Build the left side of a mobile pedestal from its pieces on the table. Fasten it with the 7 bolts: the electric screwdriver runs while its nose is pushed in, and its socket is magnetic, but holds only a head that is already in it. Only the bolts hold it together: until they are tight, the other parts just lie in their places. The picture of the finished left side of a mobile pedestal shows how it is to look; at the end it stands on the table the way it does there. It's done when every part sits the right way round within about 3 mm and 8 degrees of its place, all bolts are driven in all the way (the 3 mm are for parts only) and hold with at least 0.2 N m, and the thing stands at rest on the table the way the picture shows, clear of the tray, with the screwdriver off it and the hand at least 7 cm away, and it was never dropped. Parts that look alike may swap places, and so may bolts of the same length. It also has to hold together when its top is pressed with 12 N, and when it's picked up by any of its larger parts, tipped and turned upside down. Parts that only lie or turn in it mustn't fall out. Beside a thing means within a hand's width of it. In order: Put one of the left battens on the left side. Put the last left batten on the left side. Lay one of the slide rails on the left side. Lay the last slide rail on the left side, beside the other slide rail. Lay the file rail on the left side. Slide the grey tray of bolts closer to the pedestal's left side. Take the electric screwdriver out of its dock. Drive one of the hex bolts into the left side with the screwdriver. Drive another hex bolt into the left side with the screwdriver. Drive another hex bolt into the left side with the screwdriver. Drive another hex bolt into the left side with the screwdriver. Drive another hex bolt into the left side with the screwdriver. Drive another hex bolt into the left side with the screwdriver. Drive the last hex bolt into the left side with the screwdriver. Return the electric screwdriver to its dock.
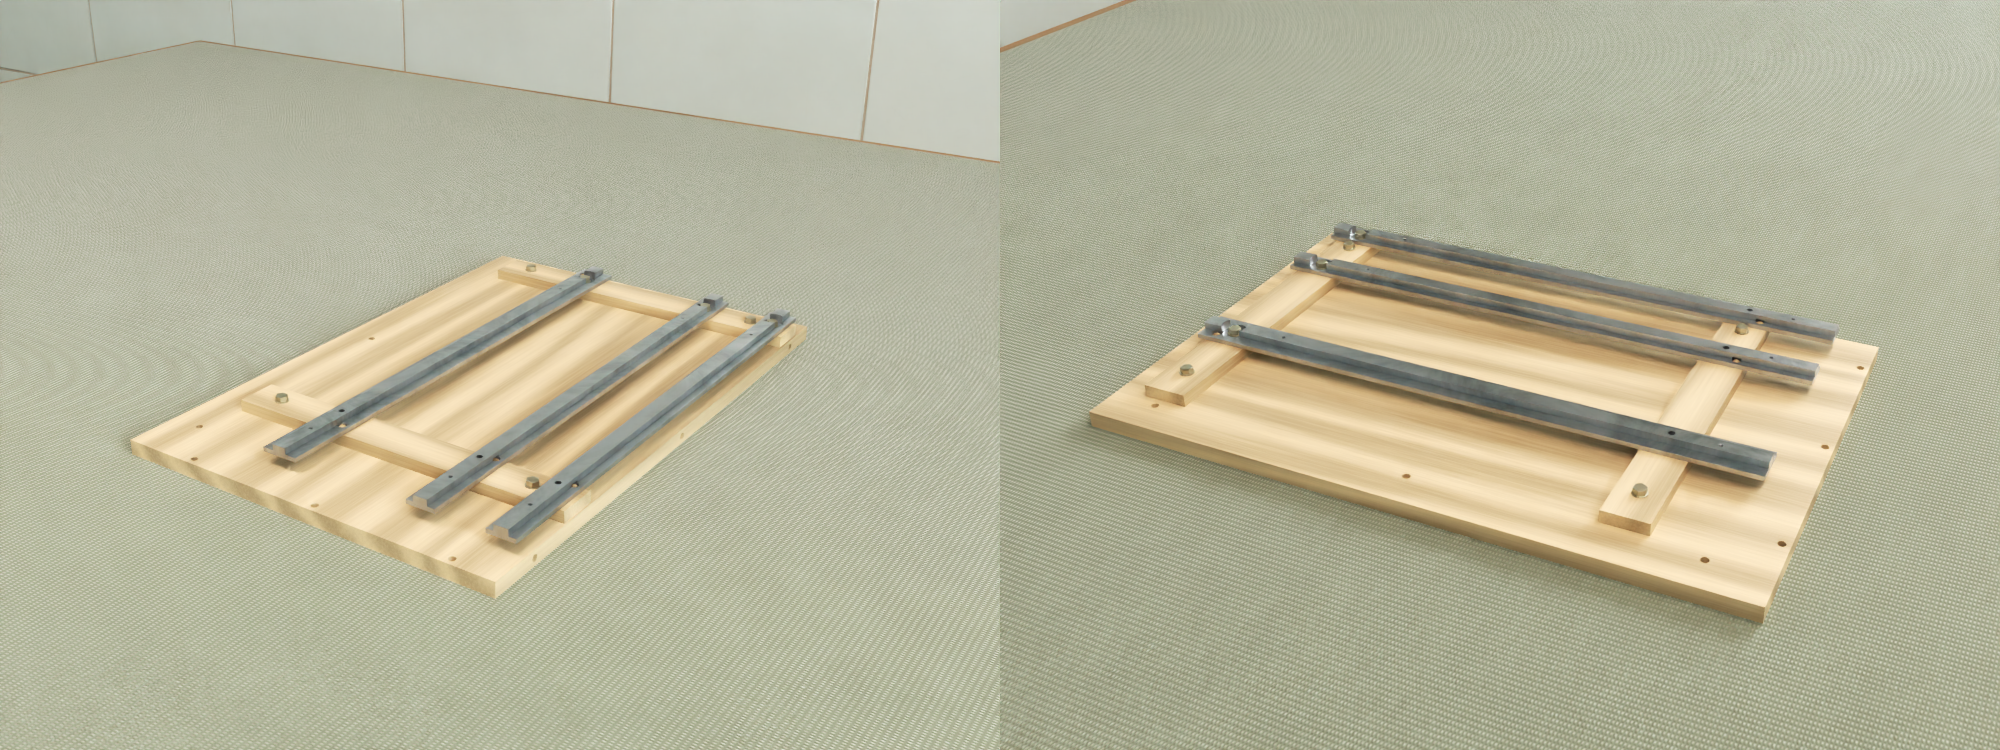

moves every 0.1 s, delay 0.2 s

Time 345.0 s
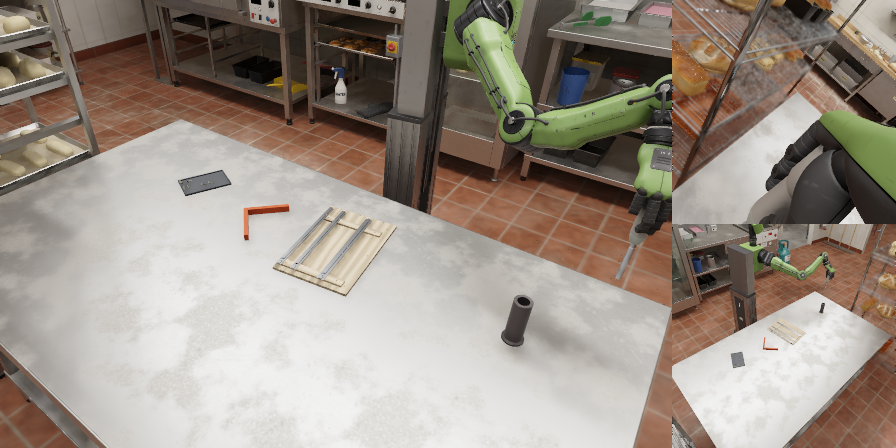C537 R632636423499600500458500409021t517517624i525553626m507554626r490543556e597623494

R486498494500504501500 B499500476
R486500492500504502500 B500500470
R481499494500504502500 B500500462
R478496496500504502500 B500500455
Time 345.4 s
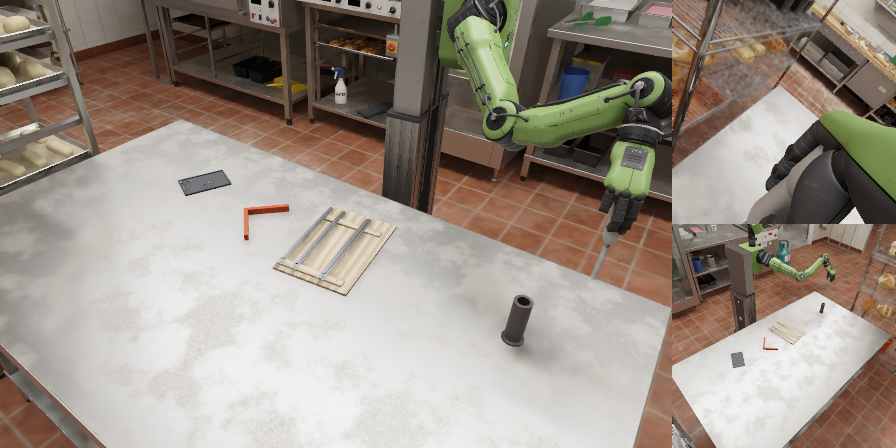C537 R613635420497600500449499414021t517517624i525553626m507554626r490543556e586621493

R478495497500505502500 B500500448
R481497497501504501500 B500500443
R483498497501504501500 B500500437
R483497498501504501500 B500500432
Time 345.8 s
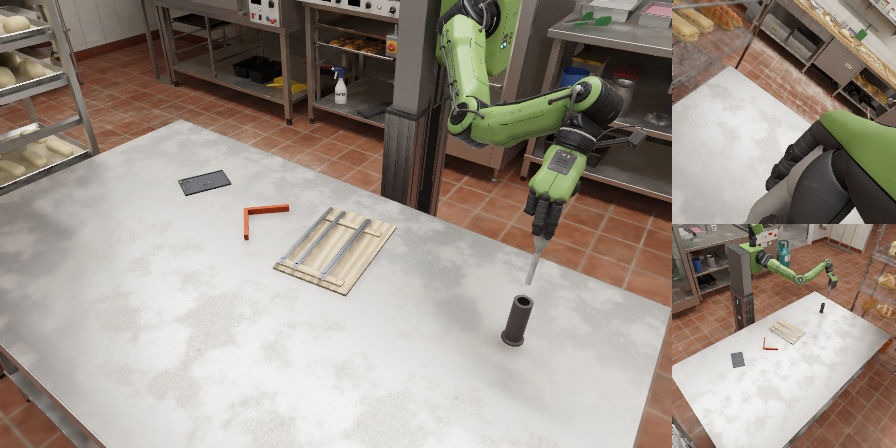C537 R575634418495600502432498427021t517517624i525552626m507554626r490543556e565619495

R483497500500504501500 B500500427
R484497501500503501500 B500500423
R487497502501503501500 B500500419
R489497503501502501500 B500500417
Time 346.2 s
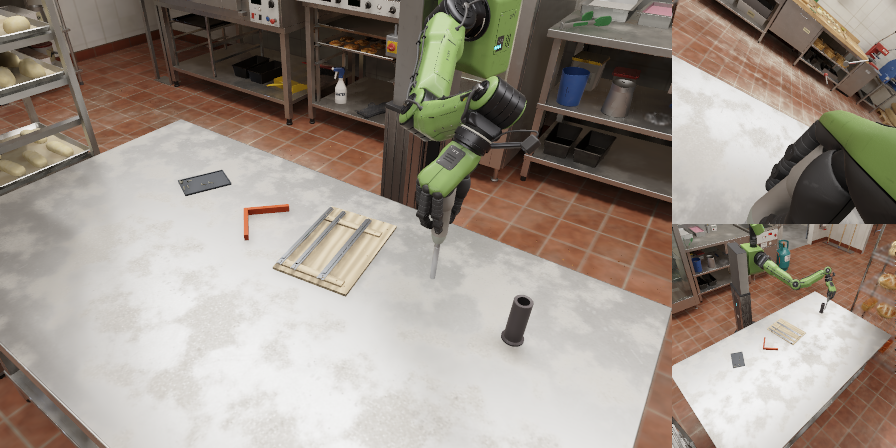C537 R527634425494600504415497447021t517517624i525552626m507554626r490543556e537617503

R491497503500502501500 B500500415
R493498503 B500500413
R495498503500501500500 B500500412
R497498503 B500500413
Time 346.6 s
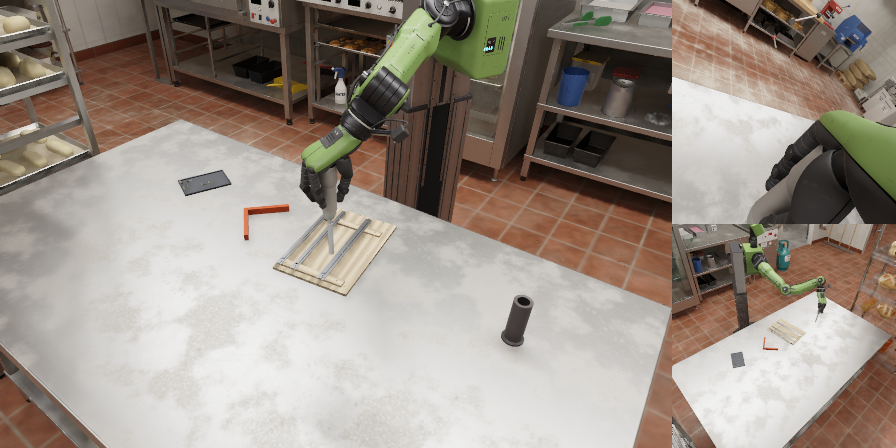C537 R478633448495600507404497472021t517517624i525552626m507554626r490543556e509616519

B500500414
R502498500500500500500i496490495 B500500415
R503499499 B500500417
R505499498500499500500 B500500420
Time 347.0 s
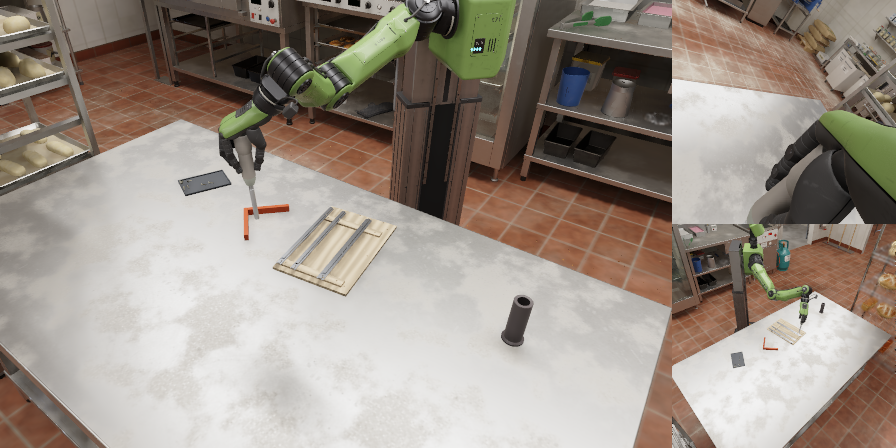C537 R438633481497600508400497498021t517517624i525552626m507554626r490543556e487616543

R507499497 B500500423
R508499495499498500500 B500500427
R509499493499498500500 B500500432
R510499491499497500500 B500500438
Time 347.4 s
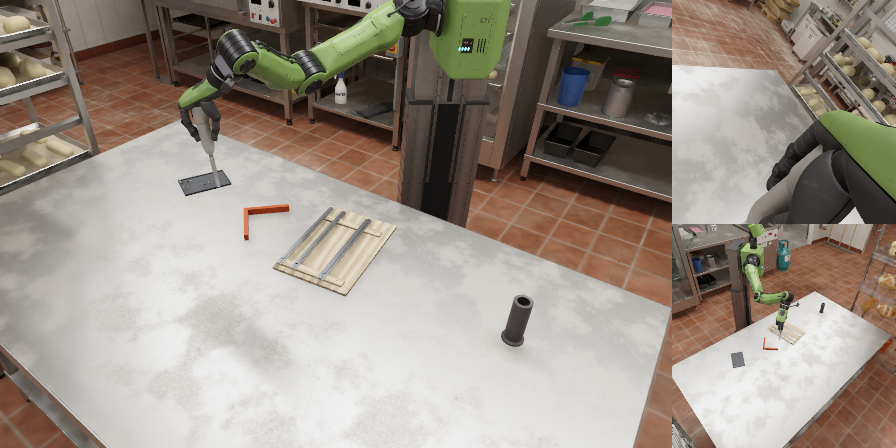C537 R413634517499600508402497519021t517517624i525553625m507554626r490543556e473617567

R511500489499497500500 B500500443
R511500487499497500500 B500500449
R511500486499496500500 B500500456
R511499485498496500500 B500500464
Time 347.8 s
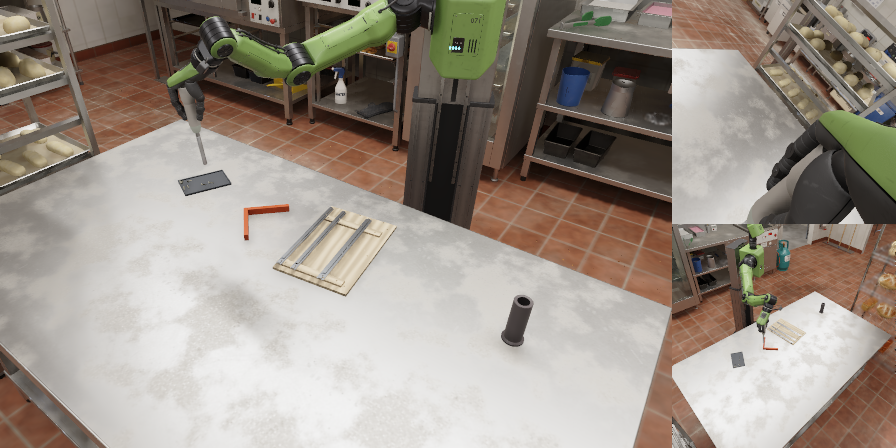C537 R402634543500600507405498531021t517517624i525553625m507554626r490543556e468618585

R512500483498496500500 B500500470
R512500482498496500500 B500500478
R511500482498495500500 B500500486
R511500482498495500500 B500500493
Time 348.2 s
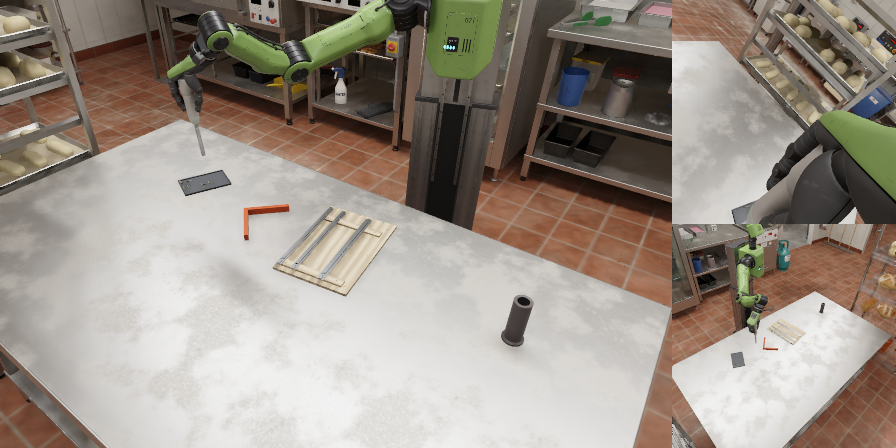C537 R400635553500600504406498534021t517517624i525553625m507554626r490543556e467620594

R511500482498495500500
R509500485498496500500
R506499490
R503498495499499499500
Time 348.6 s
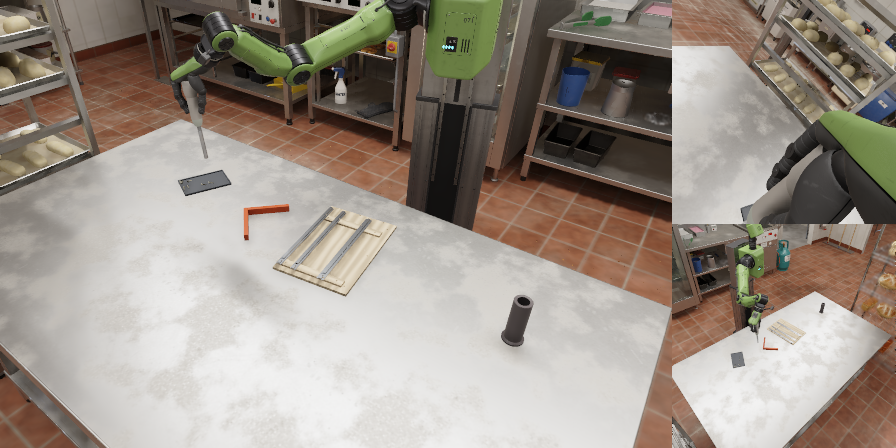C537 R403635549500600501404499529021t517517624i525553625m507554626r490543556e468622592

hold
R502499499500499500500
hold
hold
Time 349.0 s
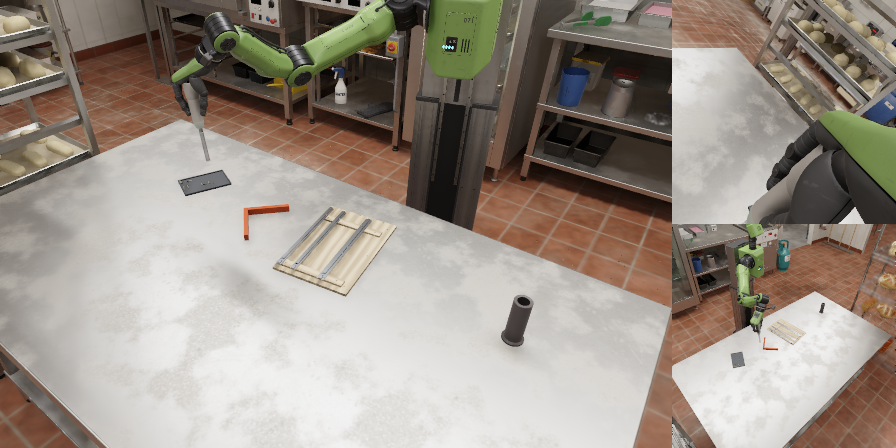C537 R404635547500600501404500528021t517517624i525553625m507554626r490543556e469623591

R500499501i497490496
hold
R501498500
hold
hold
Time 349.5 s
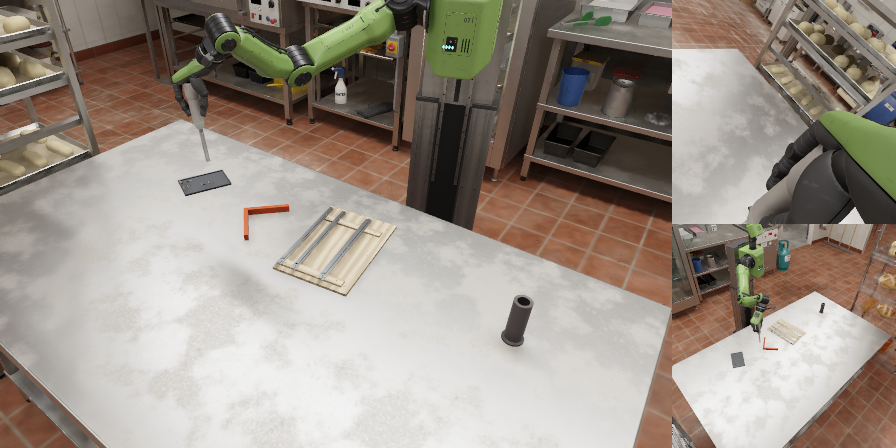C537 R404635547500600501404500527021t517517624i525553625m507554626r490543556e469623591

R501499500
R499501503500501500500
R497504506500503500500
R495508511500506500500
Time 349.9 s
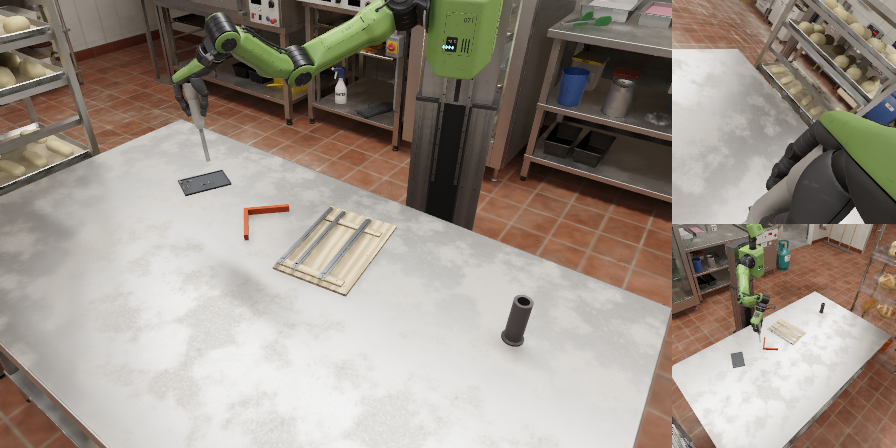C537 R404635547500600501404500528021t517517624i525553625m507554626r490543556e469623591

R494511515501508500500
R492515522501511500500
R489520528502514501500
R488524533502516501500
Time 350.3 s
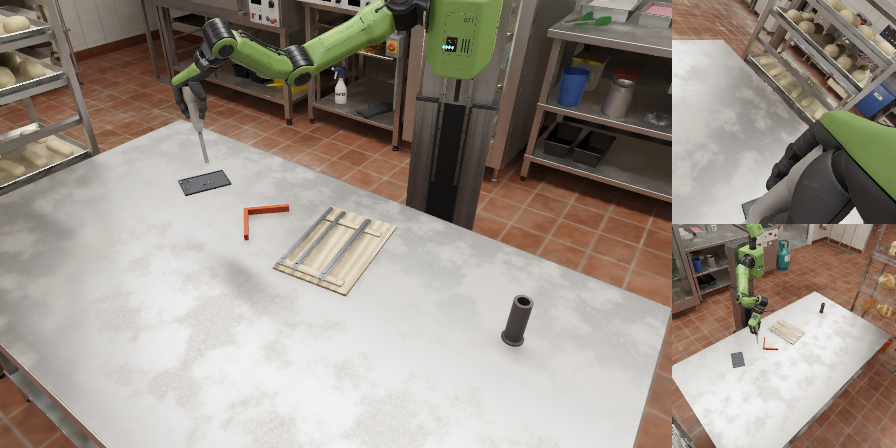C537 R401641553500600502408499538021t517517624i525553625m507554626r490543556e468624595

R488525535502518501500
R488525536502519501500
R489524536502518502500
R490524535502518502500
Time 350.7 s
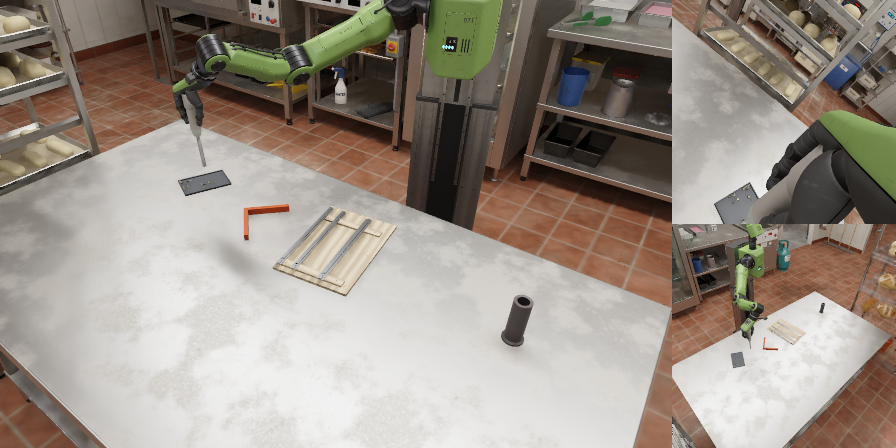C537 R396651567500600505420497560021t517517624i525553625m507554626r490543556e467625601

R491523534501517502500t501519496
R492520530501515502500
R494516524501511502500
R496512517501508501500
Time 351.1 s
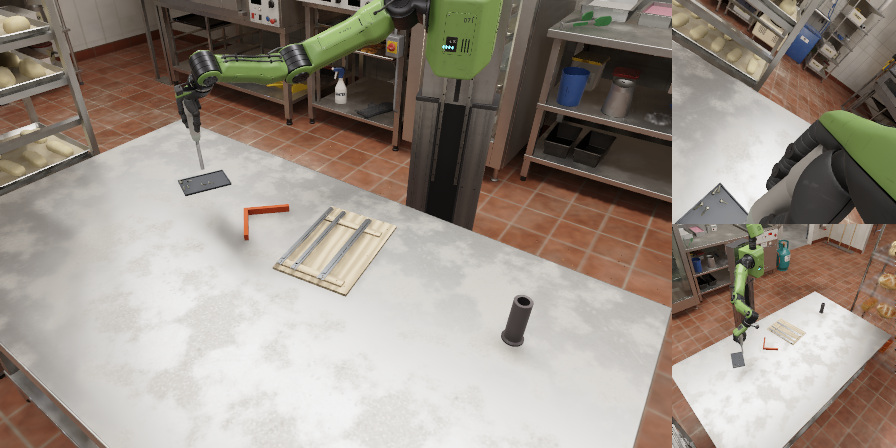C537 R392662581498600507437494578021t517517624i525553625m507554626r490543556e467625605

R498507512500506501500
R499505509500505501500
R500504508500504501500
R500502505
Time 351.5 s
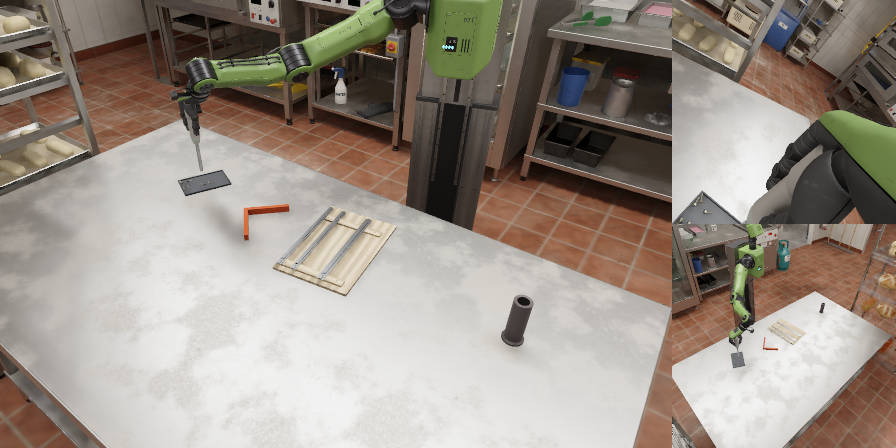C537 R390666587497600507445492583021t517517624i525553625m507554626r490543556e467625605

hold
R501499500500500500500
R501498500
hold
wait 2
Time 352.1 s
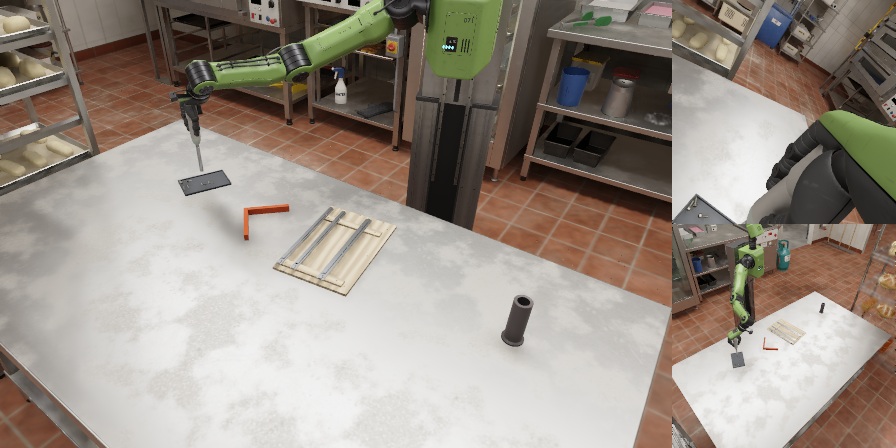C537 R390667589497600508447492584021t517517624i525553625m507554626r490543556e467625606

hold
hold
hold
hold
hold
hold
hold
hold
hold
Rt500519496
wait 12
R500499500500499500500
R498500499500497500500i497491496
R496501498500496500500
R495501498500495500500
R494501498500495500500
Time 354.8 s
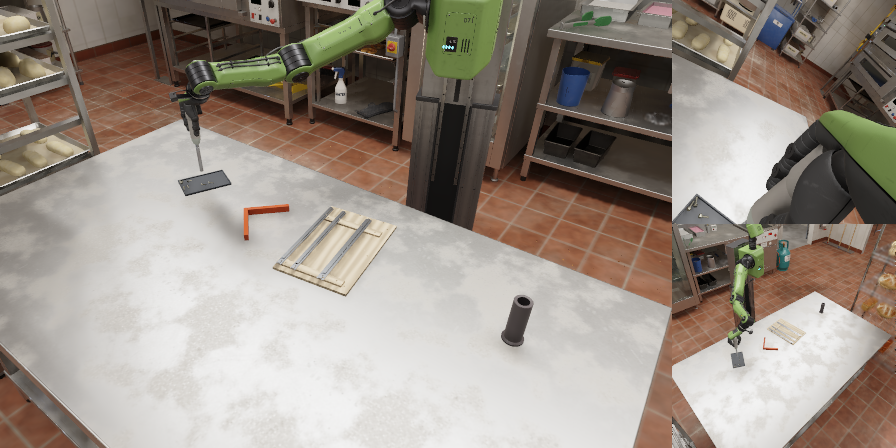C537 R389667588497600508445492583021t517517624i525553625m507554626r490543556e467625606

R493501497500493500500
R491502497500492500500
R489503496500490500500
R488503496500490501500m498487492
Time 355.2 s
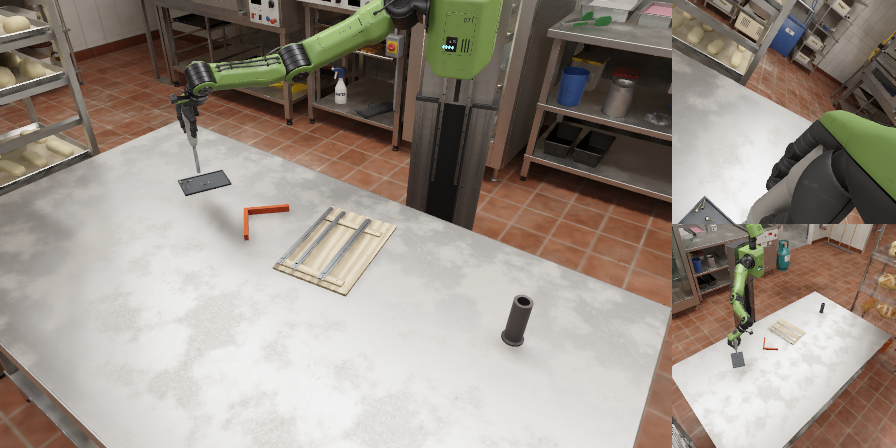C537 R386668588497600508438492578021t517517624i525553625m507554626r490543556e467625605

R489502496500490501500
R491501497500492501500
R493500497500493500500
R495500497500495500500
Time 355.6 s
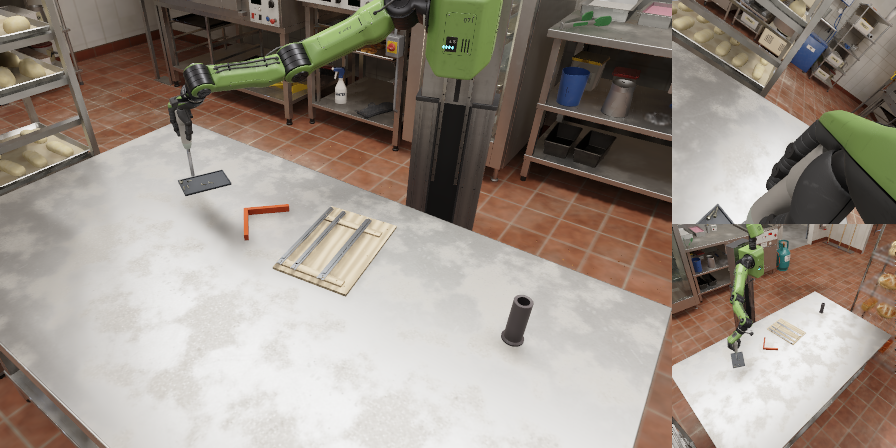C537 R382670586495600507427492568021t517517624i525553625m509554625r490543556e466624605

R496500497500496501500i497491497
R497500498500496501500
R497500498500496500500t501520496m496487492
R497500498500496500500
